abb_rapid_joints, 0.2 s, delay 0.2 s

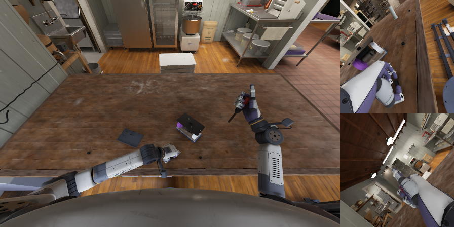R joints -8 17 22 112 110 -37 12, 513 -294 333, 44 87 21, 87 -48 16, 0, tips 68 94 80, 22 40 75, 5 33 61, -12 30 58, -27 40 69. L joints 17 32 -67 112 23 -51 11, 332 -9 -3, -2 -4 -100, -52 85 -2, 11, tips 17 -28 106, 18 -65 108, 7 -44 70, -10 -40 62, -21 -40 56. Torso joints 754. Base. Head 0 52. Camera 125 0 699, 61 0 -79, 0 -100 0
T_ROB_R: MoveAbsJ [-8.3,17.4,21.9,112.1,109.7,-36.8,12.4], vmax, fine, tool0;
T_ROB_R: g_MoveTo 0.0;
T_ROB_R: Set_thumb [67.9,94.1,79.5];
T_ROB_R: Set_index [21.6,40.4,74.9];
T_ROB_R: Set_middle [5.3,32.8,60.9];
T_ROB_R: Set_ring [-11.7,30.3,57.7];
T_ROB_R: Set_little [-27.5,40.1,69.5];
T_ROB_L: MoveAbsJ [16.7,31.6,-66.8,112.4,23.1,-51.4,11.5], vmax, fine, tool0;
T_ROB_L: g_MoveTo 11.1;
T_ROB_L: Set_thumb [16.6,-28.5,106.3];
T_ROB_L: Set_index [17.9,-65.1,108.0];
T_ROB_L: Set_middle [6.7,-44.0,69.5];
T_ROB_L: Set_ring [-9.7,-40.5,62.2];
T_ROB_L: Set_little [-20.8,-40.1,56.4];
Set_torso [754.4];
Set_base [0.0,0.0,0.0];
Set_head [-0.1,52.1];

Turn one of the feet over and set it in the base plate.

T_ROB_R: MoveAbsJ [-8.4,17.6,21.8,112.2,109.5,-36.7,12.6], vmax, fine, tool0;
T_ROB_R: Set_thumb [64.5,95.9,79.9];
T_ROB_R: Set_index [21.8,40.6,72.0];
T_ROB_R: Set_middle [5.4,34.4,57.8];
T_ROB_R: Set_ring [-11.9,31.7,55.0];
T_ROB_R: Set_little [-27.6,40.8,68.7];
T_ROB_L: MoveAbsJ [8.2,26.1,-70.8,114.9,-17.1,-60.3,13.9], vmax, fine, tool0;
T_ROB_L: Set_thumb [17.6,-28.4,106.3];
T_ROB_L: Set_index [17.9,-65.2,107.9];
T_ROB_L: Set_middle [6.7,-44.0,72.6];
T_ROB_L: Set_ring [-9.7,-40.4,64.7];
T_ROB_L: Set_little [-20.8,-40.1,57.9];
Set_base [0.0,-0.1,0.0];
Set_head [-0.1,52.0];
